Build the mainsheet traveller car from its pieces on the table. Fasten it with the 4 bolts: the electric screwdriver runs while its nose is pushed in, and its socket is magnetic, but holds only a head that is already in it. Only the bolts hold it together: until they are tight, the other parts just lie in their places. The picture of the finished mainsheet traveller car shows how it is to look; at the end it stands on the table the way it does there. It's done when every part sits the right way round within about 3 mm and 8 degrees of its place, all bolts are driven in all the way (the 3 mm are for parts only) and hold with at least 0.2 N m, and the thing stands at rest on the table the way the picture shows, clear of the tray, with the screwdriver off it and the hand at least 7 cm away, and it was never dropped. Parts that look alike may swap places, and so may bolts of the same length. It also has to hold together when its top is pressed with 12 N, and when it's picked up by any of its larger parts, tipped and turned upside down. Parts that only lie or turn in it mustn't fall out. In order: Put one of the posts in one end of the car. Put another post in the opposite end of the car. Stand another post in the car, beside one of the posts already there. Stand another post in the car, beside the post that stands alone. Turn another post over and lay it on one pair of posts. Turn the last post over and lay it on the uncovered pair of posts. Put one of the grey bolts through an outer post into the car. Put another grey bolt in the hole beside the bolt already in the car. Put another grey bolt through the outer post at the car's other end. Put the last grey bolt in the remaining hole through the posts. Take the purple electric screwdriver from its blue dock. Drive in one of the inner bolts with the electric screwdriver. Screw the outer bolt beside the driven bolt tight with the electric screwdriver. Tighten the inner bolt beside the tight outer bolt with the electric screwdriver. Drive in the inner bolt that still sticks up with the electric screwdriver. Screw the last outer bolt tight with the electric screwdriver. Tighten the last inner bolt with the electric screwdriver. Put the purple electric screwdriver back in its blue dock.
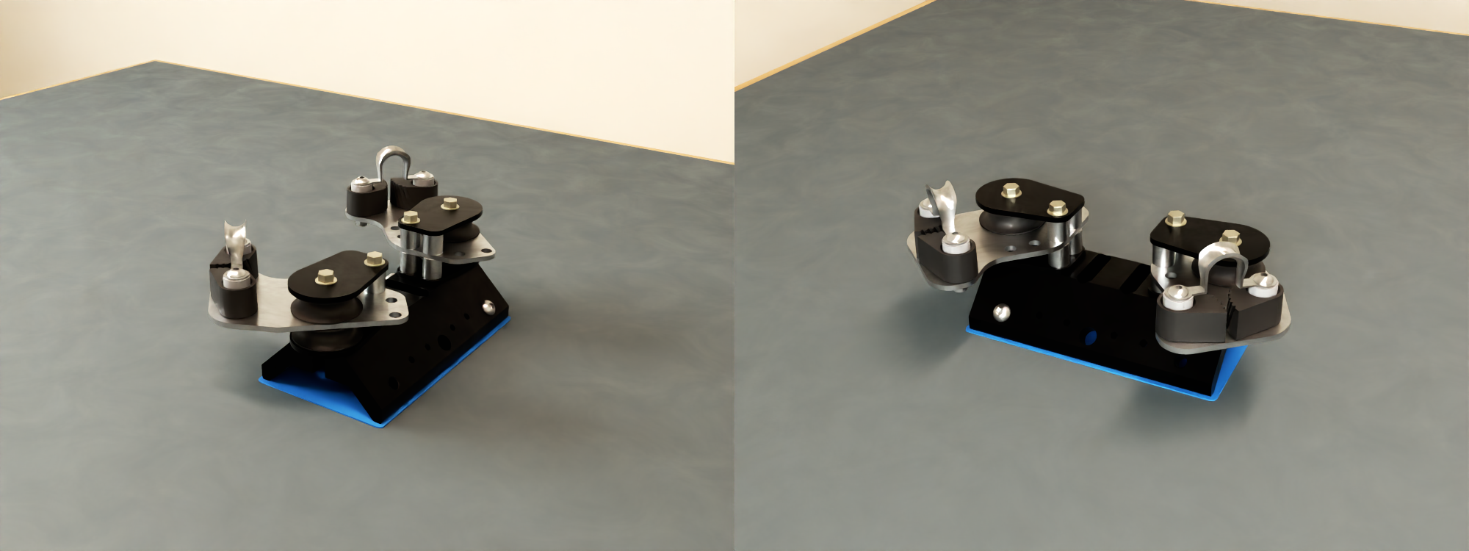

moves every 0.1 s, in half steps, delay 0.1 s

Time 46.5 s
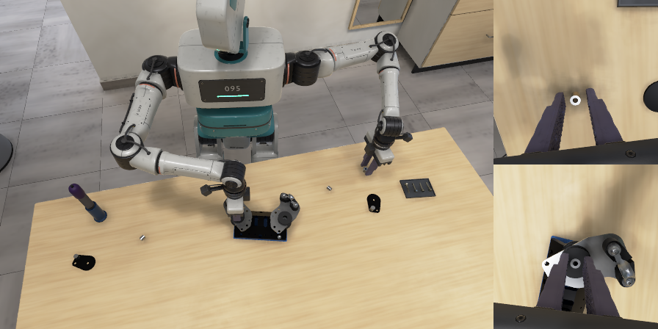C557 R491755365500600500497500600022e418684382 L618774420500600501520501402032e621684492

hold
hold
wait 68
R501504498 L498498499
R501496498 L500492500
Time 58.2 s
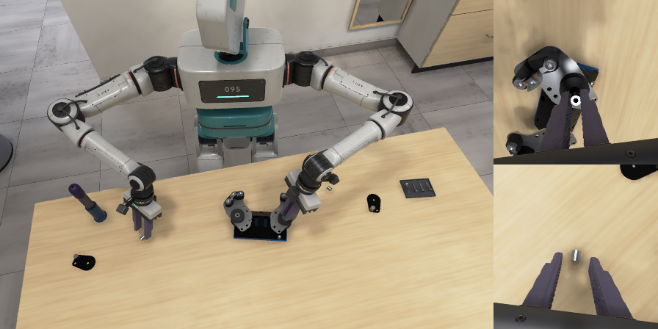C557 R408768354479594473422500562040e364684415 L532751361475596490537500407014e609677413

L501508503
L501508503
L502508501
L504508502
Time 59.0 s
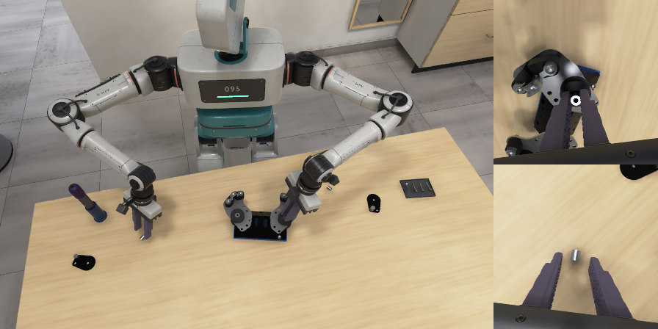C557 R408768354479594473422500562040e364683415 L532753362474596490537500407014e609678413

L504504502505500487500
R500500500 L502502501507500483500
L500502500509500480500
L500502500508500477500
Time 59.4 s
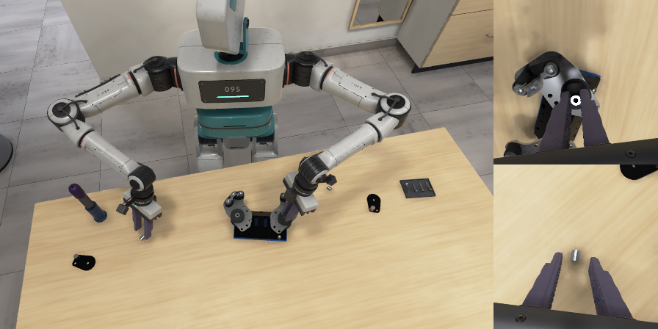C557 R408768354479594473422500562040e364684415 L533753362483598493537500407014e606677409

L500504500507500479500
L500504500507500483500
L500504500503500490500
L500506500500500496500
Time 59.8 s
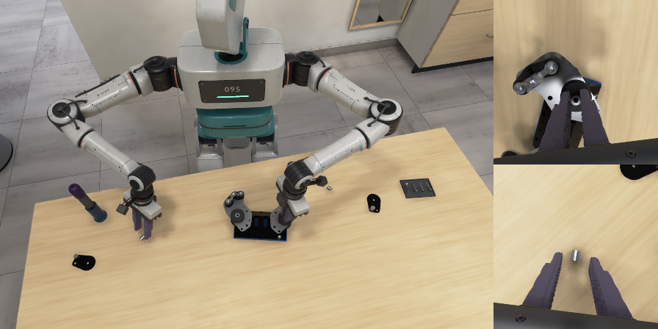C557 R408768354479594473422500562040e364684415 L533754362498600499537500407014e597674402

L500506500
L500506500
L500506500
L500504500
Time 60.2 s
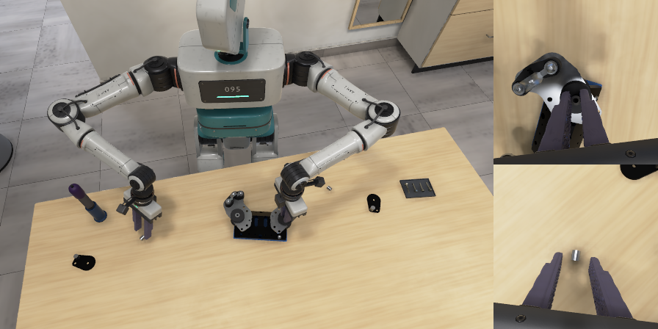C557 R408768354479594473422500562040e364684415 L533755362500600499537499407014e596674401

hold
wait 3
Le507590504
hold
L500506500502498501500
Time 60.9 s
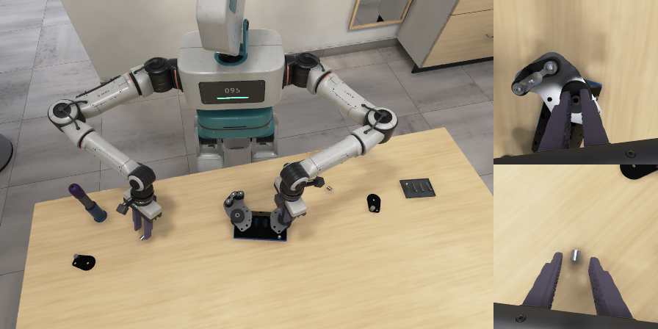C557 R408769355479594474422500562040e364685415 L532755362500600500537500407014e597682401

L500504500
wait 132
L500504500500500500514
L500504500500500500508
hold
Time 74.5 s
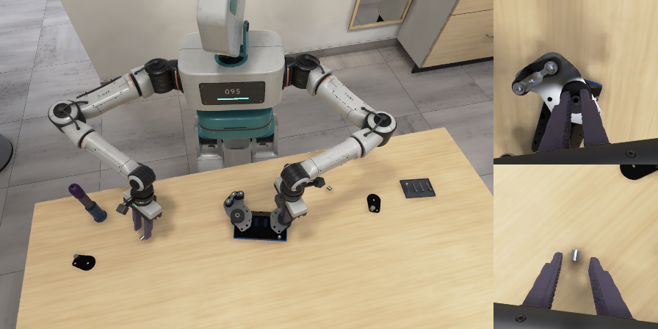C557 R408768354479594473422500562040e364685415 L533755362500600500537500407014e597686401

hold
hold
hold
R500500500499500502494 L501502498
R498502499494500506500 L501494498
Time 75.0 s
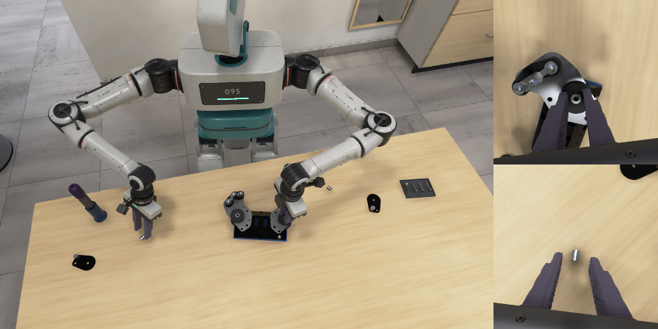C557 R408768354479594473422500562040e364685415 L533755362500600500537500407022e597686401

R499504497489502512488 L505484498500496500500
R497504496481502517500 L511470497502490501500
R496506495475502520500 L523466495503480504505
R496508495470504525500 L538470493504466505500
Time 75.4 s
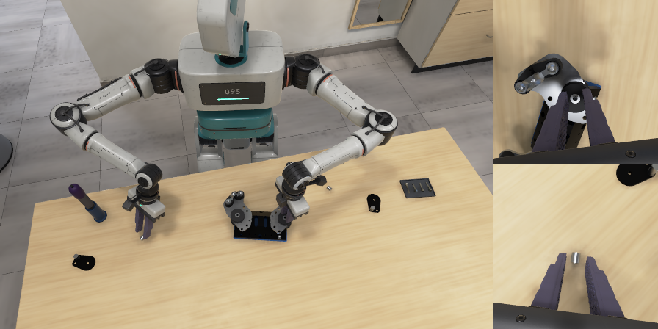C557 R408769354471589466422499563028e366686413 L534752362500600501541501409022e598684401

R498510495470504525500 L549478497507456504506
R498510495476502519500 L558484502507452504500
R497510496484502512500 L562488507509448505508
R501510498492500507500 L566490513510446503500
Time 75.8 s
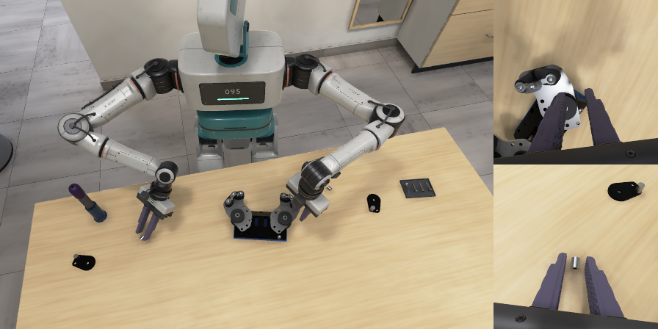C557 R407771353456574449424500565028e371692407 L544747361496600504567506426028e604683408

R501508498496500503500 L566496521511448501504
L564502529511448501500
L560506536512448502504
L558510539512448502500
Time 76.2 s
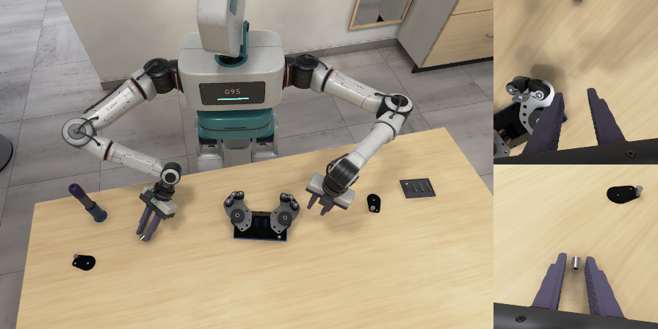C557 R407773352454571447424500565028e372694406 L559745366490599509591513460035e613683418

L556516540513448501500
L552520542514448499500
L545524547515448497500
L541526550515448497500
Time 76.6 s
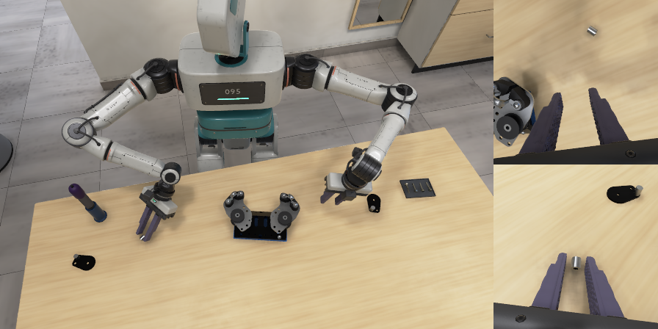C557 R407773352454571447424500565028e372693406 L571749375485598514599516500039e620685430

L537528550517450498500
L531532551517450498500
L522536551517450498500
L516542550518450496500
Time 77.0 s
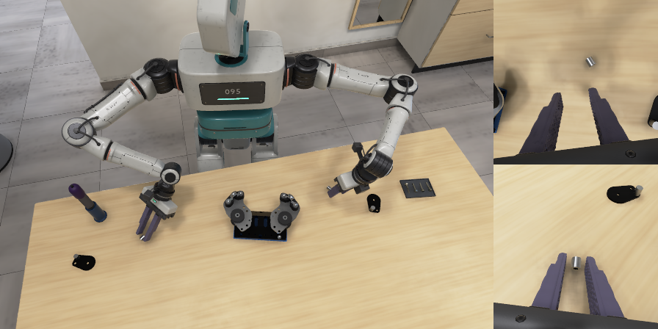C557 R407773352454571447424500565028e372693406 L579755386480596519591511541039e624686442

L512542545516456495500
L505540537514464496500
L502534526511474497500
L501522514505486498500
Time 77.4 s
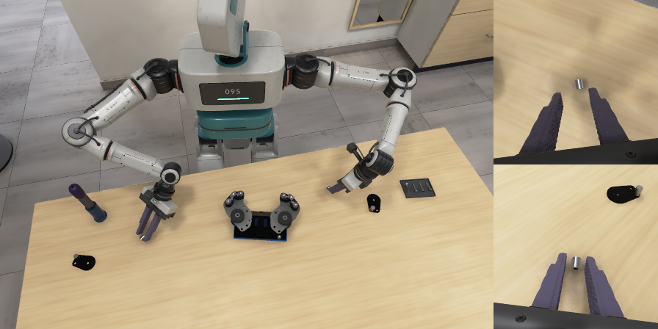C557 R407772352454571447424500565028e372693406 L582764396475594523572502569039e626687449

L500512504
hold
L500502500
hold
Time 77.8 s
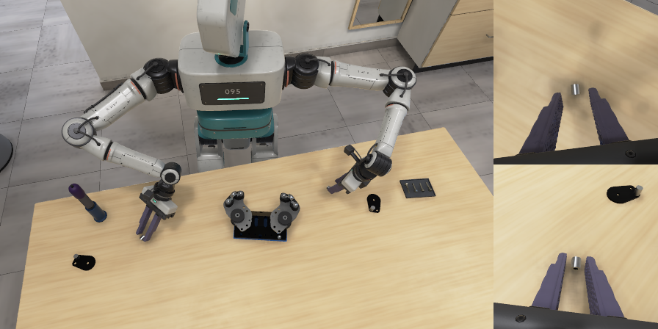C557 R407773352454571447424500565028e372693406 L582767398474594523567500574039e626687450

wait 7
R500500500499500502503
R499500502
R499502502500500500500
R499504502500500500495
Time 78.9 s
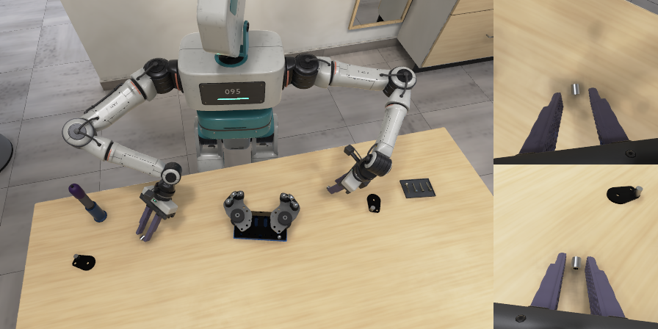C557 R407773352454570446424500565031e373694406 L582768398474594523568500574039e626687450

R498506499
R500506500
R500508500501500498505
R499508502
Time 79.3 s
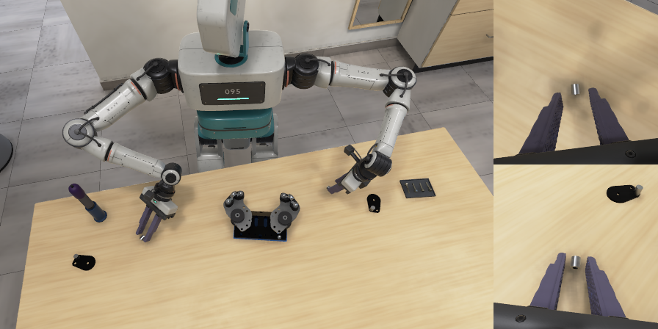C557 R407774353454570446424500565026e373694406 L582768398474594523568500574039e626687450

R499508502500500500500
R500500500
hold
hold
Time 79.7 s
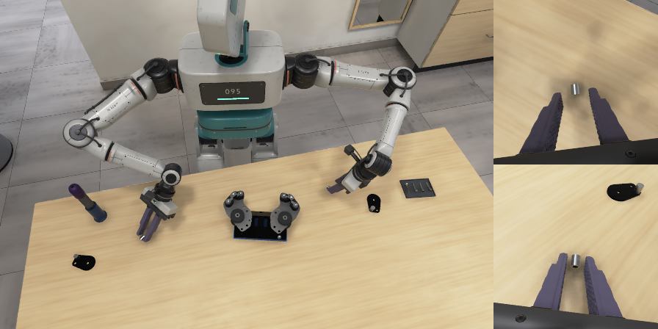C557 R407774353454571446424500565026e373694406 L582768398474594523568500574039e626687450

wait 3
R500500500500500500474
hold
R499500502
hold
hold
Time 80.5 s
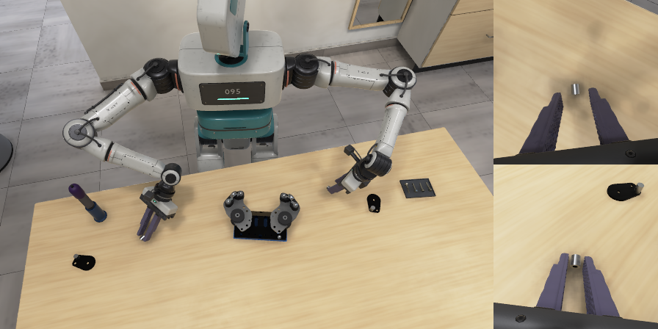C557 R407774353454571446424500565014e372694406 L582768398474594523568500574039e626687450

hold
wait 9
R502492501
R504484500
R512472500498502495500
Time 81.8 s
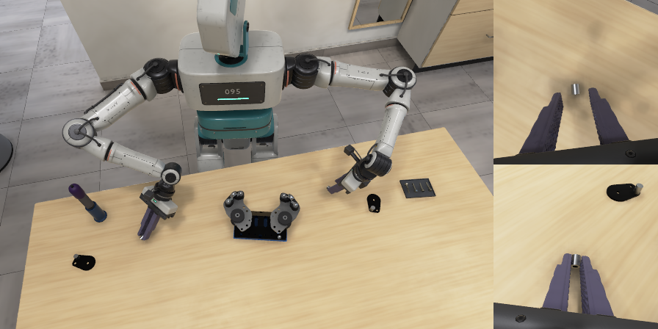C557 R407773353454571446424500565014e372694406 L582768398474594523568500574039e626687450

R525464500498504487500
R548458504497508476500
R570458506496510466500
R586462506495512459500
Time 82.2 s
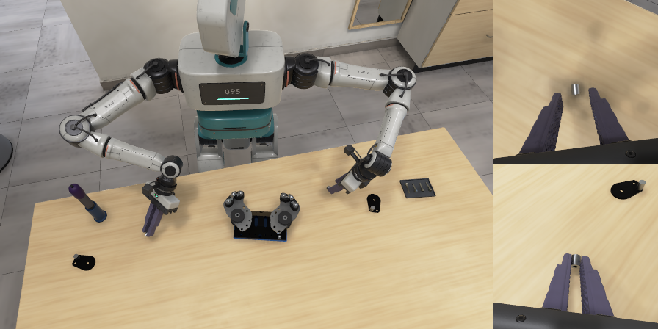C557 R415765354462576447428512568014e372691406 L582768398474594523568500574039e626687450

R595466506496514454500
R599468507498516453500
R600470509501516453500
R602472510503516454500e516498484
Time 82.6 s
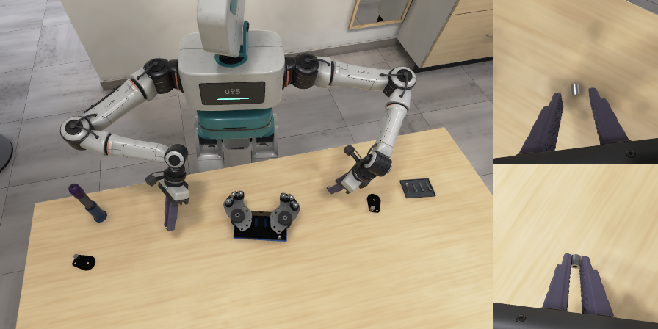C557 R436757355483584448445535576014e374691404 L582768398474594523568500574039e626687450

R600474509505516455500 Le500500500
R600474509507516454500e519506483
R597474510508516452500
R597474510512518454500
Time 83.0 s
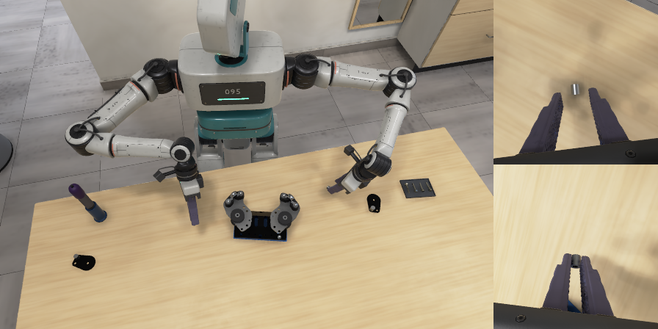C557 R459751358508588453470547583014e379692400 L582768398474594523568500574039e626688450

R601480512513518455500
R604482510515516456500
R606482511517516457500
R606486511520516459500e538524480
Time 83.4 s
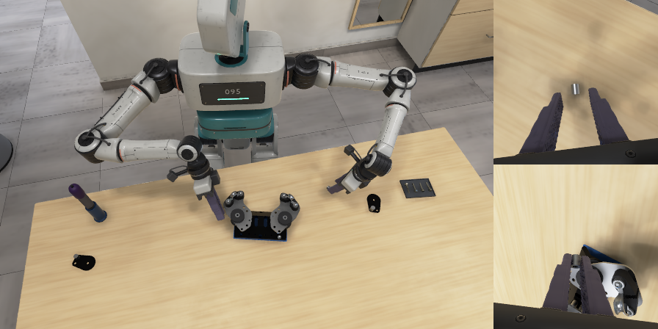C557 R481747360531586461498542591014e385696395 L582768398475594523568500574039e626688450

R608490511523516458500
R608496511525516459500
R603504511524514461500
R593516510524512465500
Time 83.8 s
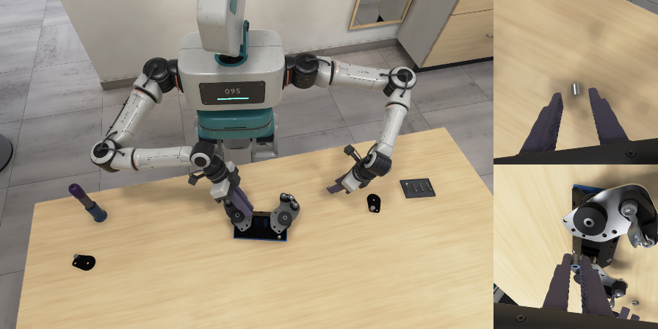C557 R505745363553580471520521596014e395703391 L582768398475594523568500574039e626687450

R578528508522512469500
R554534505517508477500
R532534504509504487500
R514528503504502493500
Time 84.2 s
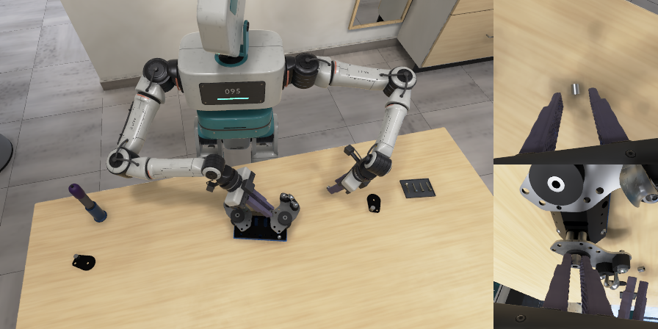C557 R520751364566572478530501596014e403714392 L582768398475594523568500574039e626687450

R502520501
R498512499
hold
hold
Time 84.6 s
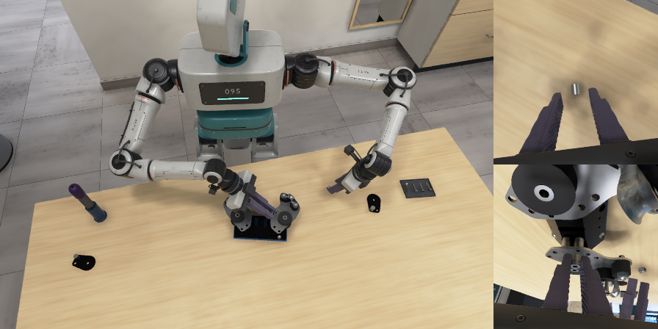C557 R522755365568570478530500595014e403717393 L582768398474594523568500574039e626687450

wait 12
R499504502
R499506502
R499508502
R499510502
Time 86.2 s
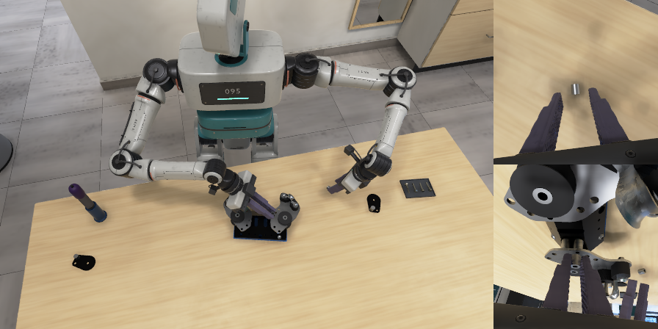C557 R521755365568571479530500595014e403718394 L582768398474594523568500574039e626687450

R499510502
R500508500
R500508500
R500500500
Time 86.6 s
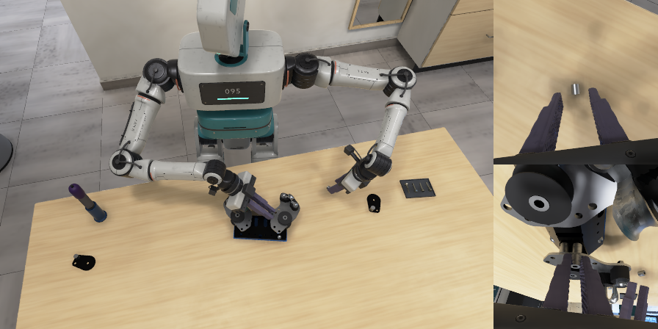C557 R521757365568570478530500595014e402719394 L582768398474594523568500574039e626687450

hold
hold
hold
hold
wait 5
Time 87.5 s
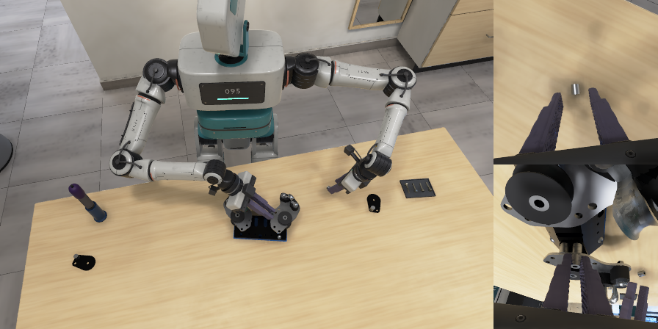C557 R521757365568571479530500595014e403719394 L582768398474594523568500574039e626687450

hold
hold
hold
hold
hold
hold
R502500501
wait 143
R501500498500500500514
R501500498500500500506
R500500500
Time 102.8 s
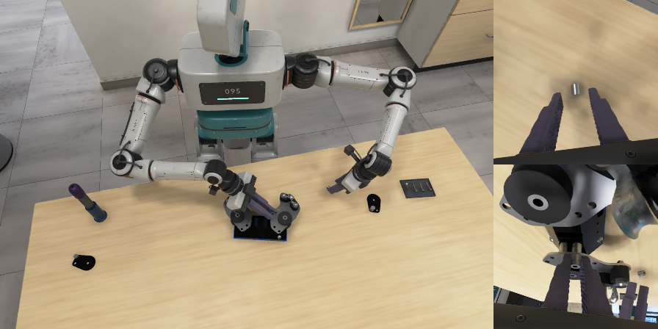C557 R522757365568571479530500595014e403719394 L582768398474594523568500574039e626687450

hold
hold
hold
R500498500 L500500500502500501497
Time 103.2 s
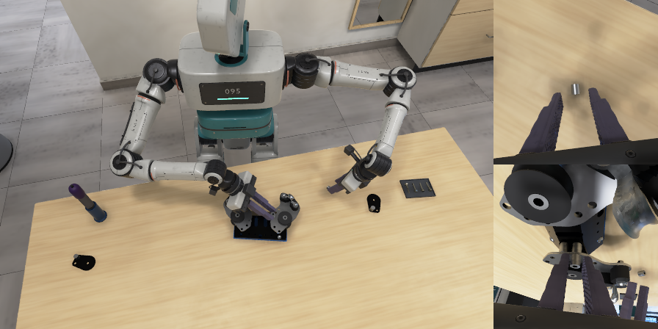C557 R522757365568571478530500595020e403719394 L582768398474594523568500574039e626687450

R500492500 L497502501504500505507
R496482498 L496504503510500510490
R482472495498496504500 L495506504519500520500
R464470491495492509500 L494506506524500527500
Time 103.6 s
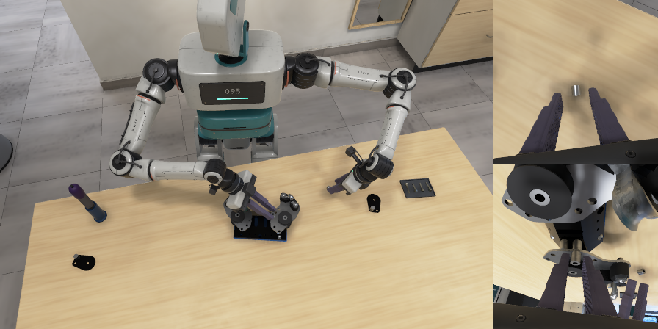C557 R521755365568570478530500595020e403718394 L581768398471592527567500574039e625688449

R442472489491488511500 L494506506528502532496
R423476487491484513503 L493506505532502533500
R411482483489482517500 L493508505532500533500
R406488480488480518507 L495508504528500532500
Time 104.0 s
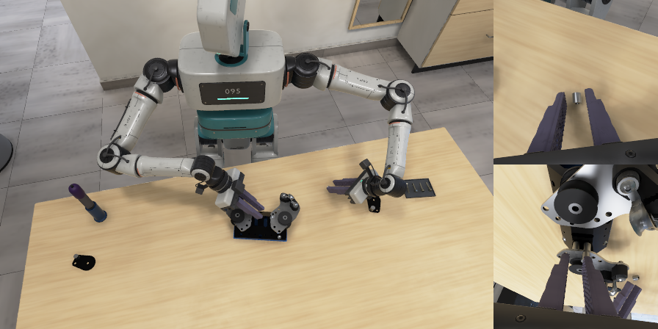C557 R509749363564574480522508597020e394710394 L580769399451574545568500573028e622693438

R401494480490480518500 L498510504523500524500
R398496482490478518511 L496512503515500515500
R399498481490478518500 L499510502507500508500
R400500482490478518504 L502508501
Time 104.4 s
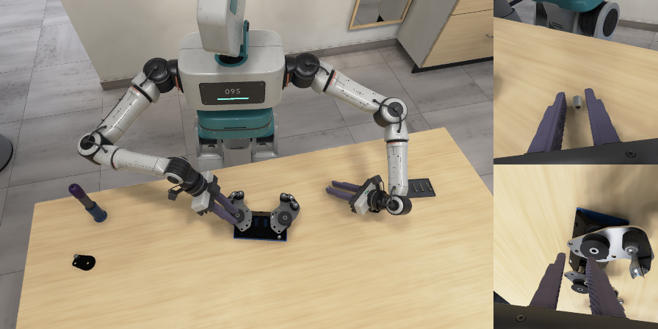C557 R487747358556581482504519598031e381703400 L579771400438554557568500573028e617700428

R401502484492478518500
R401502484492478518504 L501502498501502498500
R402502483492478518500
R402504483493476517504 L500500500500500500500
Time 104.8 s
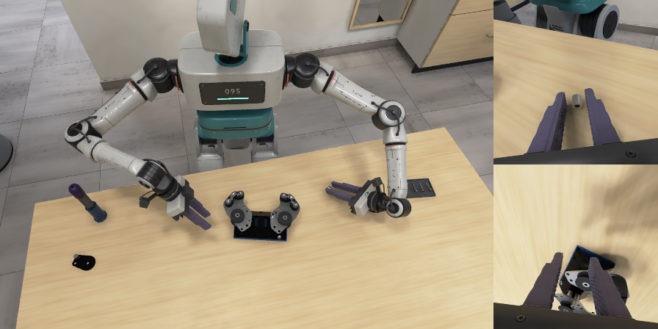C557 R465747355548586485485525596039e372698408 L579772400438553558568500573028e616701427

R400504483493476517500
R398504482493476517503e476480528
R397504480493476517500
R399506481495476518504
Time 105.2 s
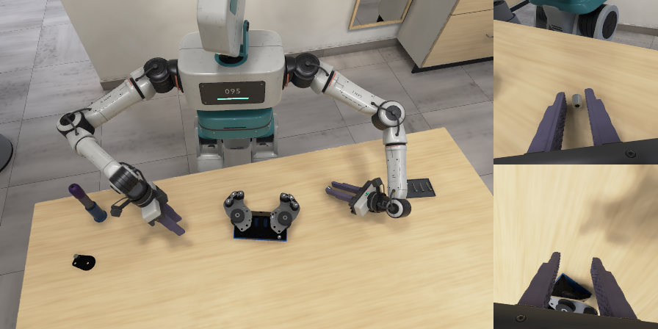C557 R443747351540591488465527590046e366695414 L579772400438553558568500573028e616701427

R402508483496476516500
R402508483496476516500
R399508481496476516500
R399510481496476516500
